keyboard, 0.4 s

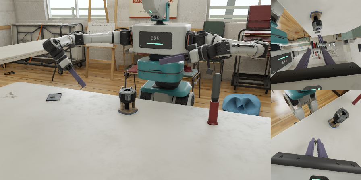R -288 398 1249, 55 83 7, 28 -11 -96, 13. L 131 241 1107, -87 26 41, -43 0 -90, 50. Base. Camera 515, 0 33 94, 100 1 0

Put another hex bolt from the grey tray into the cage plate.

R> d74 r24 s31 i4 e2 l11 x13
